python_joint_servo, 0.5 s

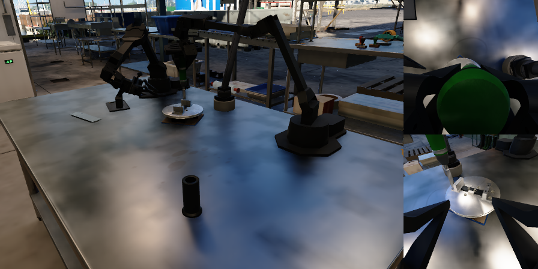R joints 36 40 71 55 100 61, 320 -75 118, -77 44 -46, 50 87 -2, 64. L joints 72 29 55 13 81 -38, 183 -67 203, -13 -32 -94, -94 35 1, 30. Camera 915 945 438, -58 -71 -40, -77 64 -3
right.servo_j([0.633, 0.694, 1.244, 0.963, 1.746, 1.064])
right.gripper.move(0.064)
left.servo_j([1.265, 0.507, 0.952, 0.221, 1.413, -0.664])
left.gripper.move(0.030)

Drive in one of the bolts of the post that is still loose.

left.gripper.move(0.019)
